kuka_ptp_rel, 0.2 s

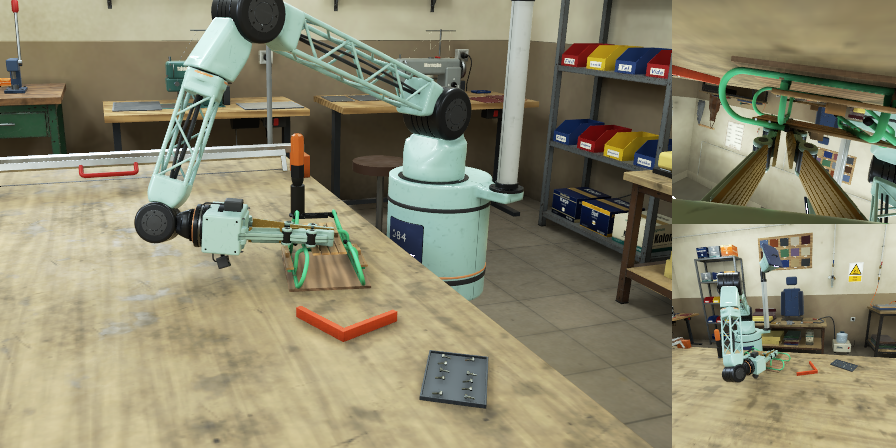R joints 2 63 93 41 103 13, 609 200 94, -75 66 -8, -66 -75 -4, 11. Torso joints 9. Base. Camera 1497 1235 547, -64 -71 -30, -75 66 1

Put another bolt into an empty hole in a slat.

PTP_REL {A1 0.00, A2 -0.25, A3 0.13, A4 0.01, A5 0.09, A6 0.07}
